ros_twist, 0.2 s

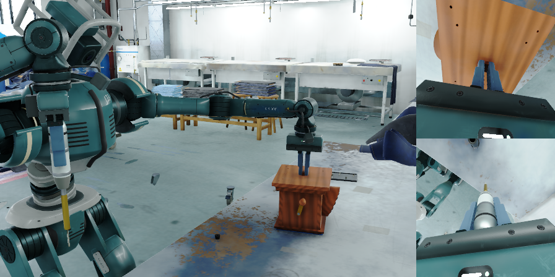R 401 -340 411, 1 0 -100, 77 -64 0, 32. L 568 472 177, 0 0 -100, -97 -24 0, 7. Base. Camera 1029 -832 623, -52 82 -24, 85 53 -2

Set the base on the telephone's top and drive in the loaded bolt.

right_twist: {linear: {x: 0.000, y: 0.000, z: 0.000}, angular: {x: 0.00, y: 0.00, z: 0.00}}
right_gripper: {position: 0.000}
left_twist: {linear: {x: 0.000, y: 0.000, z: 0.000}, angular: {x: 0.00, y: 0.00, z: 0.00}}
left_gripper: {position: 0.000}
cmd_vel: {linear: {x: 0.000, y: 0.000}, angular: {z: 0.00}}
